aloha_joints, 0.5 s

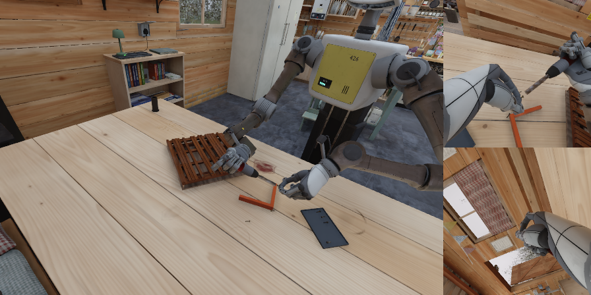R joints 43 -2 -16 56 162 -20 4, 792 134 275, 26 58 78, 89 17 -42, 0, tips 25 82 121, 26 84 102, 6 44 77, -12 37 70. L joints 24 56 -48 119 12 -53 124, 637 212 125, 32 -65 -68, -83 -54 12, 0, tips 19 -45 122, 20 -56 123, 7 -48 69, -11 -46 61. Torso joints 729. Base. Camera 1104 475 605, -50 -65 -57, -83 55 9
[0.420, 0.971, -0.842, 2.072, 0.209, -0.922, 2.166, 0.00, 0.019, -0.045, 0.122, 0.020, -0.056, 0.123, 0.007, -0.048, 0.069, -0.011, -0.046, 0.061, 0.758, -0.029, -0.278, 0.971, 2.825, -0.349, 0.074, 0.00, 0.025, 0.082, 0.121, 0.026, 0.084, 0.102, 0.006, 0.044, 0.077, -0.012, 0.037, 0.070, 0.729, 0.000, 0.000, 0.000]

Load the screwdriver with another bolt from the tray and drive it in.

[0.436, 0.962, -0.844, 2.065, 0.219, -0.931, 2.162, 0.00, 0.021, -0.053, 0.119, 0.021, -0.049, 0.119, 0.007, -0.048, 0.068, -0.011, -0.047, 0.060, 0.758, -0.027, -0.282, 0.977, 2.828, -0.341, 0.077, 0.00, 0.028, 0.096, 0.109, 0.025, 0.078, 0.100, 0.006, 0.046, 0.073, -0.013, 0.040, 0.067, 0.729, 0.000, 0.000, 0.000]
